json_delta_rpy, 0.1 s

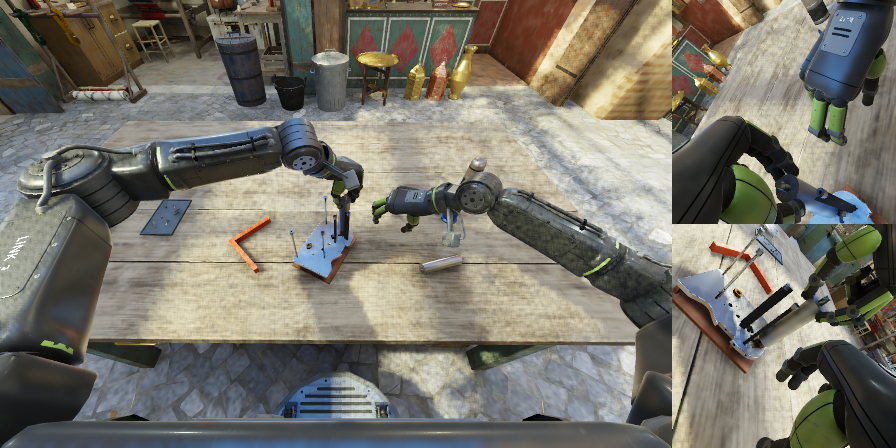R 500 -143 92, 24 10 -97, 36 91 19, 58, tips 15 10 124, 24 83 126, 6 83 125, -10 40 66, -21 39 60. L 521 -28 158, 4 -2 -100, -71 71 -4, 20, tips 14 -23 124, 23 -58 125, 6 -59 126, -10 -43 56, -22 -42 51. Base. Head 0 50. Camera 101 -1 566, 64 0 -77, 0 -100 0

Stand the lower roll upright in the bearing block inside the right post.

{"left": {"position": {"x": 0.4, "y": 0.4, "z": 0.1}, "rotation": {"roll": -0.4, "pitch": 0.2, "yaw": 1.3}, "grip": 0.05}}
